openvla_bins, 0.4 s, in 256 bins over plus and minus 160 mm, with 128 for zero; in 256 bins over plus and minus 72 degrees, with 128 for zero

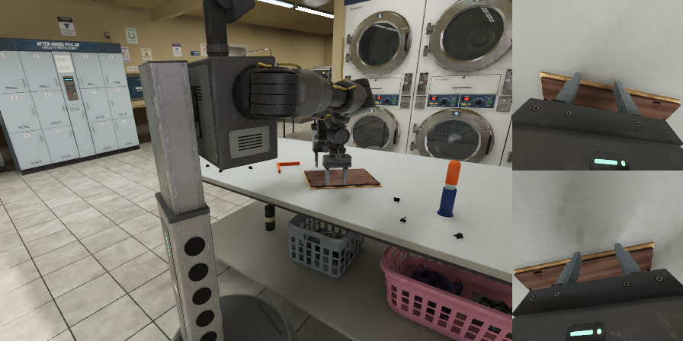R 349 50 1192, 5 94 33, -100 4 3, 60. L 354 -32 1433, 5 94 33, 100 -4 -3, 60. Base. Camera 492, -5 -94 -32

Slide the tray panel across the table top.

129 143 139 128 128 128 139 128 145 129 127 128 128 139 128 128 128
